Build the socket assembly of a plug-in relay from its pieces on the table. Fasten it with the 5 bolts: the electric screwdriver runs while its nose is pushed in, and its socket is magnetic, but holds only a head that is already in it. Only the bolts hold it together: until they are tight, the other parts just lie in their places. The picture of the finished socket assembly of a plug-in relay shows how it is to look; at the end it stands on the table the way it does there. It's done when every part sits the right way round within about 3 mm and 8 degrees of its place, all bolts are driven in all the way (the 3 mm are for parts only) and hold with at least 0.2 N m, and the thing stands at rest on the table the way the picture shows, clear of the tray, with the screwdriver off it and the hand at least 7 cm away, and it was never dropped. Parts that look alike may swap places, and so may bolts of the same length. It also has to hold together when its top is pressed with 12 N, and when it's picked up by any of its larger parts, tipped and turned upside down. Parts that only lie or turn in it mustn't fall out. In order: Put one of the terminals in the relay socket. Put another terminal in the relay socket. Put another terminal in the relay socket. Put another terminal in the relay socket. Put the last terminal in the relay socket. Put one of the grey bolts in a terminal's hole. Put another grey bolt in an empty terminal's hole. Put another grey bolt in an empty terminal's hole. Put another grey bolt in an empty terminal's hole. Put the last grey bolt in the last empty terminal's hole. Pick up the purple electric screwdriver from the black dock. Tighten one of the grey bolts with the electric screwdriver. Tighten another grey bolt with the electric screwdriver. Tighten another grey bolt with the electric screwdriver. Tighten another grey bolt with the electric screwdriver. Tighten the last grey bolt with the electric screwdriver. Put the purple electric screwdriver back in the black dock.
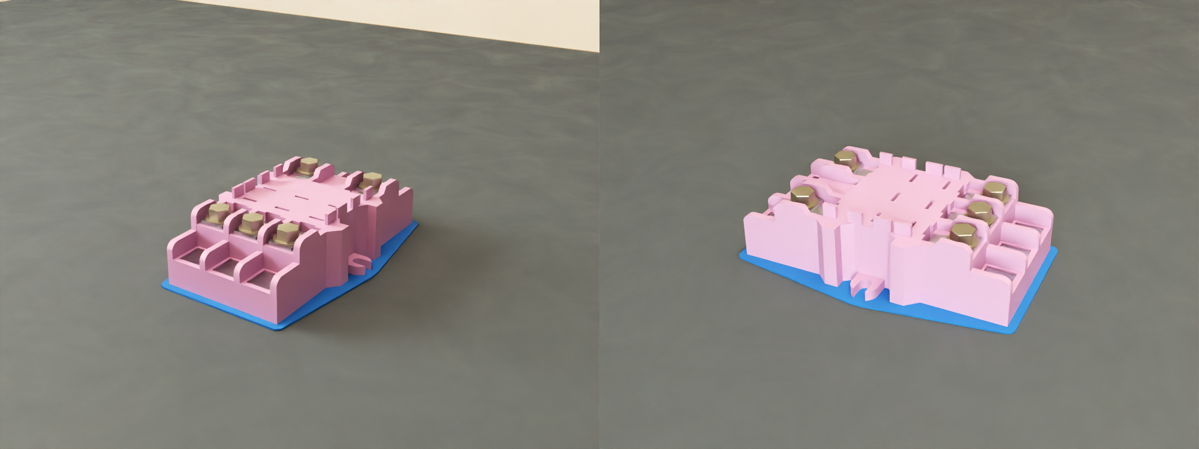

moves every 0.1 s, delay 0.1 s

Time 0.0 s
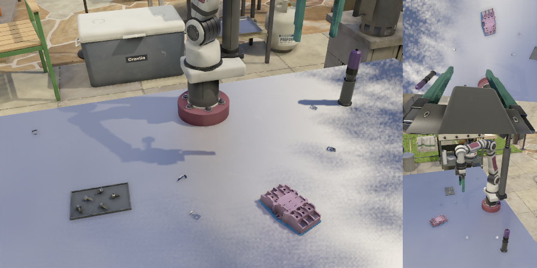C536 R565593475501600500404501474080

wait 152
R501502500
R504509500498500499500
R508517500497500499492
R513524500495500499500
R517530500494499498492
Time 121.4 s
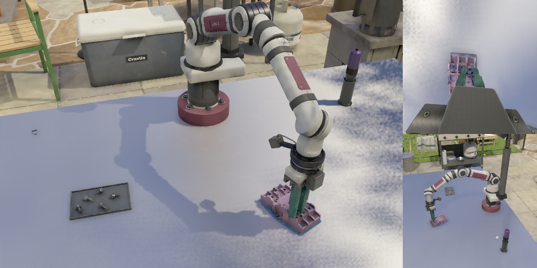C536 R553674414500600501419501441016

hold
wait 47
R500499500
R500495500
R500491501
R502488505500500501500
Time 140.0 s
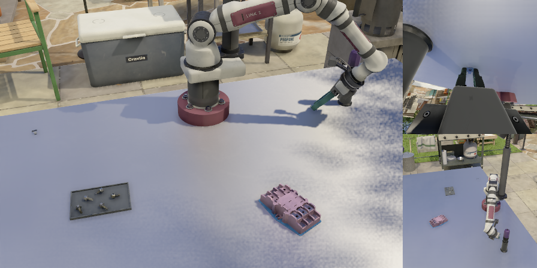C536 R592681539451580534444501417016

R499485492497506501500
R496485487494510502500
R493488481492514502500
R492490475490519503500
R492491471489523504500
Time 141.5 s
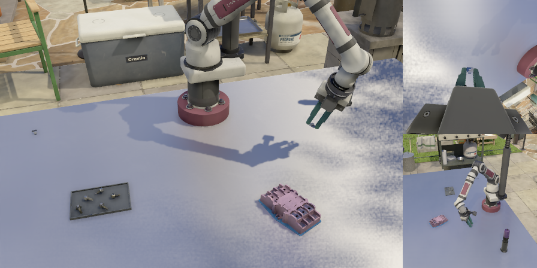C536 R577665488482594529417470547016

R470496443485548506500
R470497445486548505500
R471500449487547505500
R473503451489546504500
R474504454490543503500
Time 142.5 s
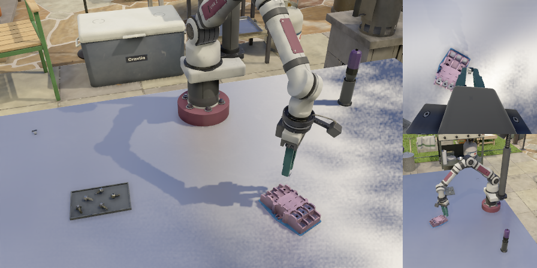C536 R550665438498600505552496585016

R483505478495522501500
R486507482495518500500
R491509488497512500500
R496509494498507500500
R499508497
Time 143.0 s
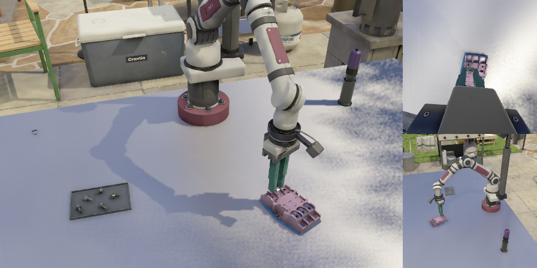C536 R542668428499600499579501561016

R500507499
hold
R500502500
R500500500
hold
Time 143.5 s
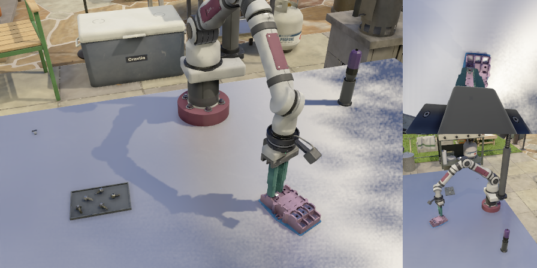C536 R542671427499600498581502559016

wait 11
R500501500
hold
R499502501
R499502501
R499502500
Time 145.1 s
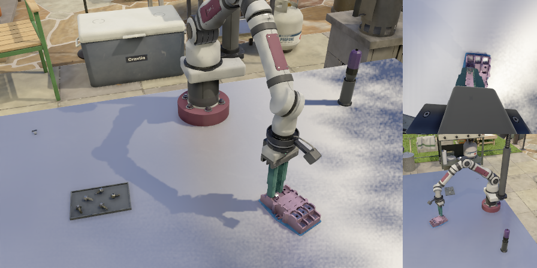C536 R542671427499600498581502559016

R500501500
hold
hold
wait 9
R500501500501500499500
hold
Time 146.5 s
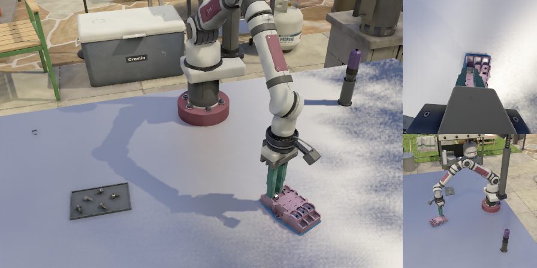C536 R542672428499600498581502559016

R500502500501500499500
R500503500
R500503500
R500502500
R500502500
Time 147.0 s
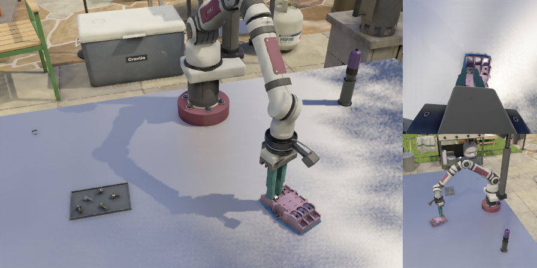C536 R542673428500600500581500559016

R500502500
hold
hold
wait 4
R500500500500500500515
R500500500500500500508
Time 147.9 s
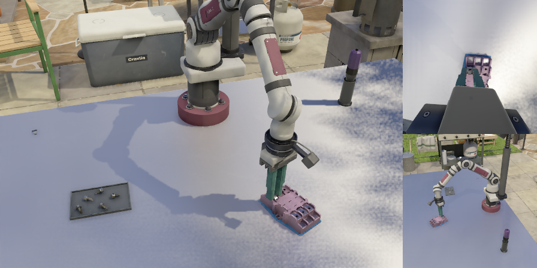C536 R542674428500600500581500559016

hold
R500500500500500500497
hold
hold
hold
R500500500500500500497
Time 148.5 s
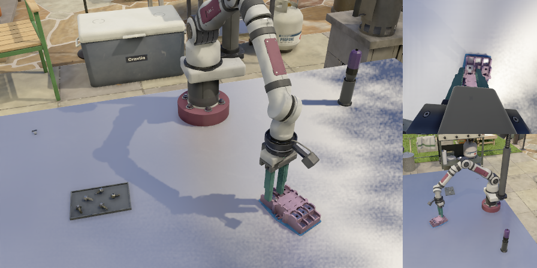C536 R542674428500600500581500559028

hold
hold
R500500500500500500497
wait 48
R500497500
R500493500
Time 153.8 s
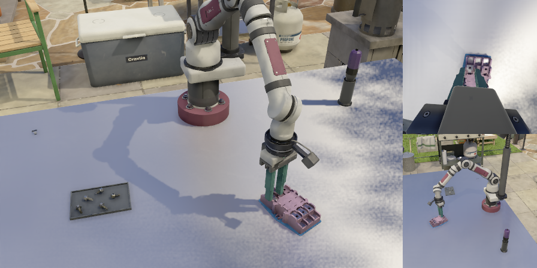C536 R541674428500600500581500559024

R496489500
R491487500501499500500
R486489500
R481493501501498501500
R477496501501498502500
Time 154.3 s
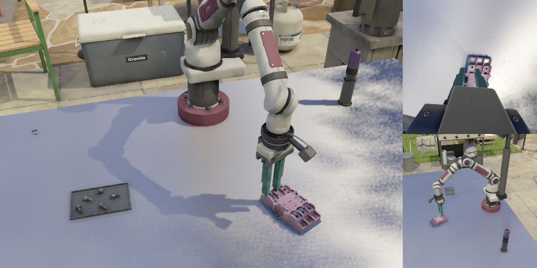C536 R537668428500600500580500560024

R475498502501497502500
R472498502501497502500
R469498502502497502500
R465498502502497503500
R461498503502496503500
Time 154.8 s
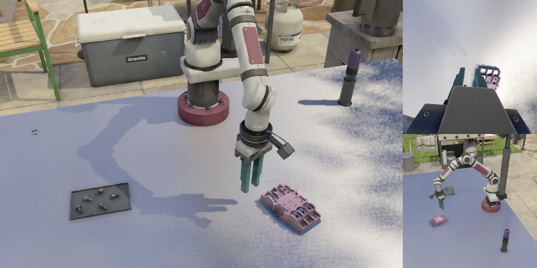C536 R525667428498600502577501564024

R458497505502496503500
R457497507502496503500
R453498508502496504500
R450499509502495504500
R447498509502495504500
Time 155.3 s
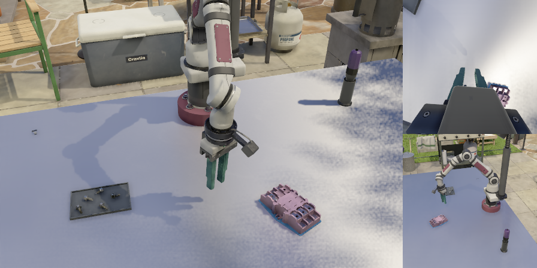C536 R504666431493600505572502569024

R446496509502495504500
R444496512502495504500
R443496515502495504500
R441497518503495505500
R439499520503494505500
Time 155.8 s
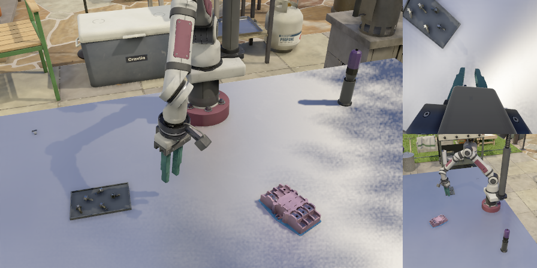C536 R473664437487599507565503576024

R439500521503494505500
R441501521502495505500
R442501523503495505500
R441501526503494505500
R441502528503494505500
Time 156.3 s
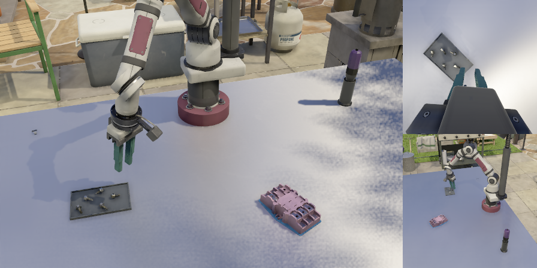C536 R446664446481598509558504581024

R440504528502494505500
R442505529502495505500
R444505531503495505500
R447505532503495505500
R449505534503494505500
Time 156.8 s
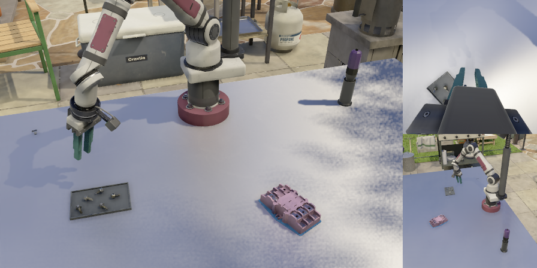C536 R416666461474596511550504586024

R451505535502495504500
R454503534502495504500
R455504534502495504500
R456504534502495504500
R459504532502496504500
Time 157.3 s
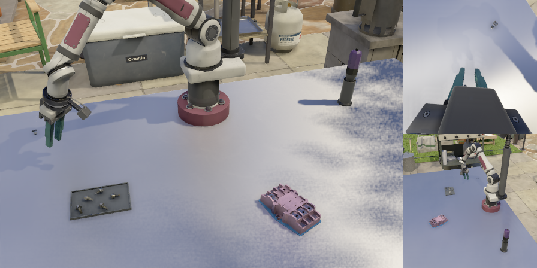C536 R392669478468594511542503591024

R463502529502496504500
R467502529502496504500
R469503529502497504500
R472503527502497503500
R476501524502497503500
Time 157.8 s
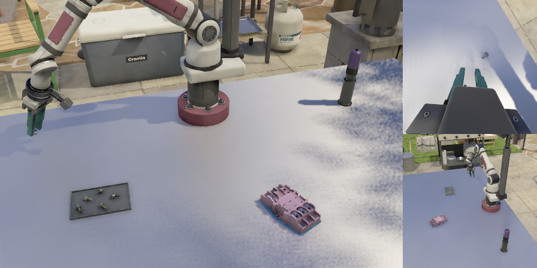C536 R372671495462592512535502594024

R479501521501497503500
R480502519501498502500
R482504518501498502500
R484504517501498502500
R489505513
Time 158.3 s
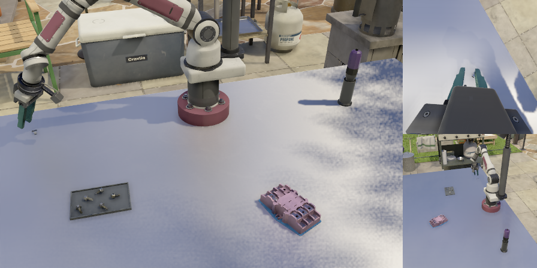C536 R363672504459591512531502595024

R492505508501499501500
R496506504
R498506502
hold
hold
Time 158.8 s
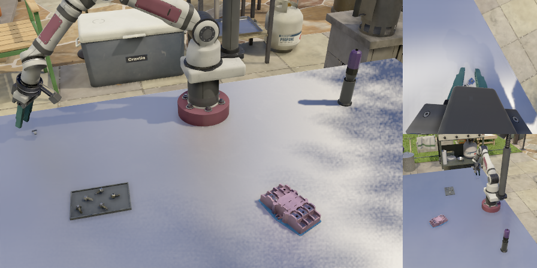C536 R359675508458590512529501596024

hold
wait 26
R500499500
R502498500497507497500
R506498499494516493500
R510500499489527487500
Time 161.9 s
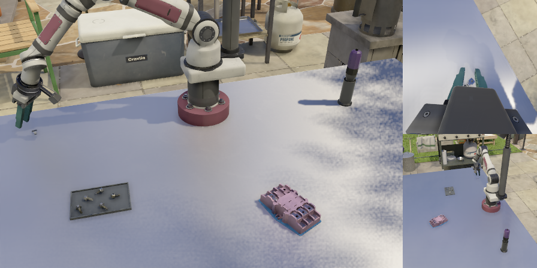C536 R360675509459591512532502595024

R514503498486535483500
R515505497485537482500
R514506497485535483500
R510507498489526487500
R506507499493516492500
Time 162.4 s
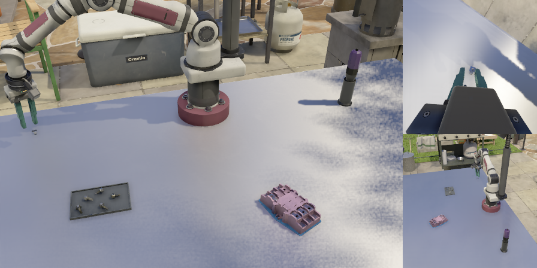C536 R366676508491599505579504561024

R503506500497507497500
R501504500
R500502500
hold
hold
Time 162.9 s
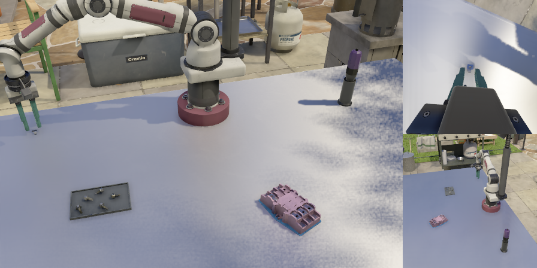C536 R367678507498600499587502549024

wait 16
R500501500
R500503500500501500500
R500506501
R500507501500501500500
R500507500
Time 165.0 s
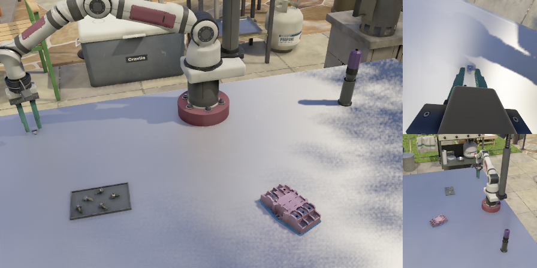C536 R367680508498600499588502548024

R500506500
R501505500500500500497
R500503500
R500501500500500500497
R500500500500500500497
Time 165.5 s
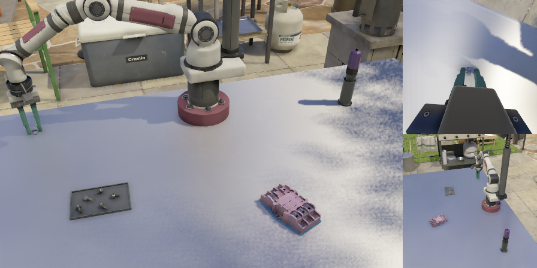C536 R367682508498600500588502548020

hold
R500500500500500500497
hold
R500500500500500500497
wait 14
R500498500
R500494500
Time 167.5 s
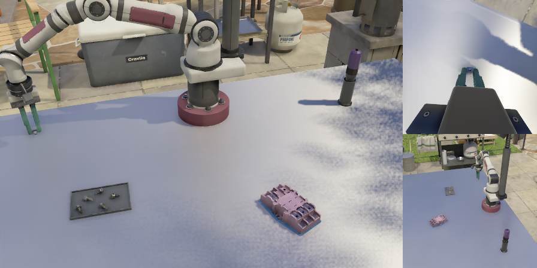C536 R367682508499600500588502548016

R501490499
R504486497500499499500
R509487494500498499500
R515491492500497500500
R518495489500496500500
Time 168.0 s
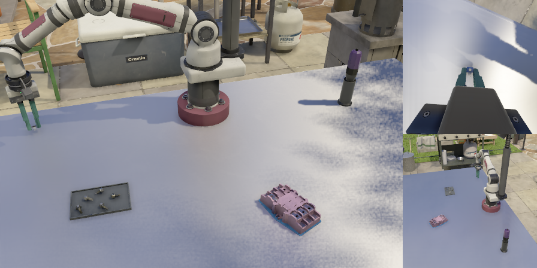C536 R369677506499600499587501549016

R520496486500496499500
R523497484500495499500
R526498483500495499500
R530497481500494499500
R532495479500494499500
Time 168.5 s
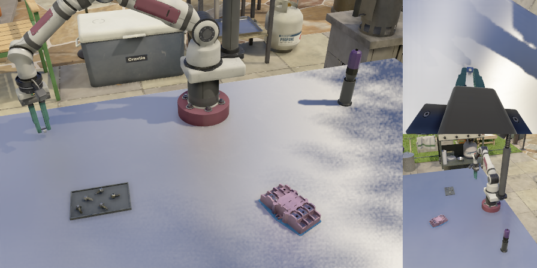C536 R380675499498600500583502556016

R535495478500493499500
R539496477500492499500
R542496475499491499500
R545497473499491499500
R546497471500491499500
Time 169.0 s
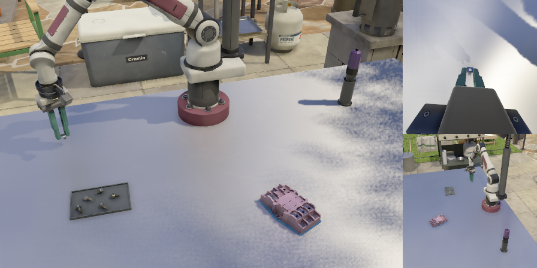C536 R398673488498600499575502566016

R546498469500491499500
R546498468500490498500
R547497468499490498500
R550496467499489499500
R553496466499489499500
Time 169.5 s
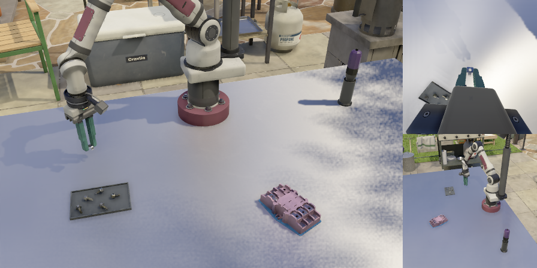C536 R422672473498600499563502578016

R555497464500489498500
R556497463500489498500
R557499463499488498500
R556500464499488499500
R553501466499489499500
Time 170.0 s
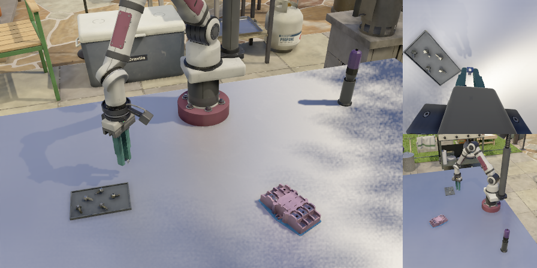C536 R450670455498600499546501589016

R552501466499489498500
R552502466499489498500
R553503466499489498500
R551504466499490499500
R547506467499490499500
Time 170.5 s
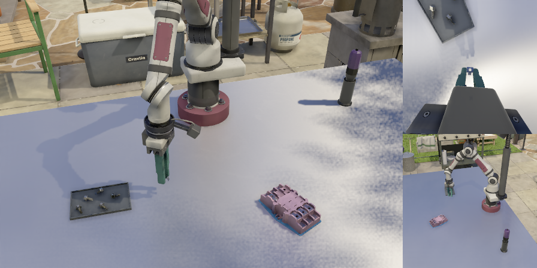C536 R477671439499600499528501596016

R544506470499490499500
R545506472499490498500
R544505473499491499500
R541504474499492499500
R537504476499492499500
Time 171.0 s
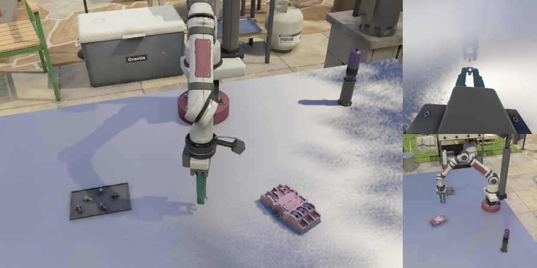C536 R500674424499600499511501599016

R534503478499493499500
R531503479500493499500
R528504479500494499500
R525505481499494499500
R523505483499495499500
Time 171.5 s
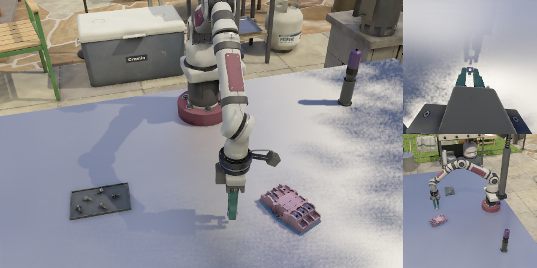C536 R517676414499600500499500600016

R521506485499496499500
R519506488499496500500
R514507491499497500500
R509508494
R504508497500499499500
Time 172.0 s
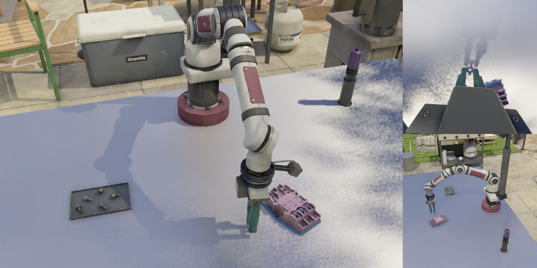C536 R527678407499600499491501600016

R501506499
R500505500
R500504500
hold
R499501500
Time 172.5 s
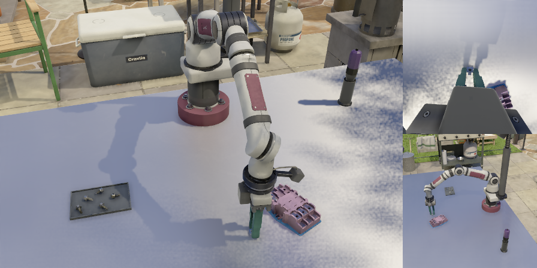C536 R528682407500600499491501600016

R499501500
hold
R500500500500500500514
R500500500500500500510
hold
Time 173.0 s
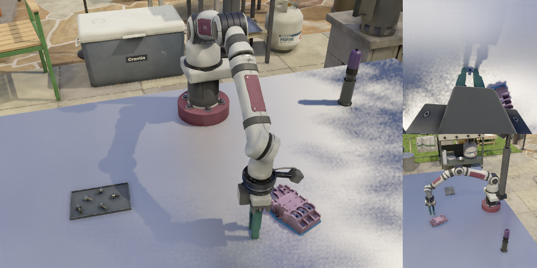C536 R528682407500600499491501600020

hold
hold
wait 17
R500498501
R499495501
R499491500500500498500
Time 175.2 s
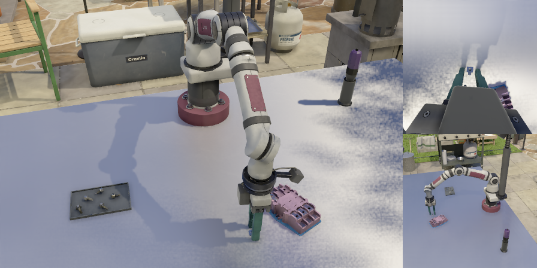C536 R528682407500600499491501600026

R500487500501500494500
R500487500502500484500
R500489500503500472500
R500494500503500465500
R500497499503500463500
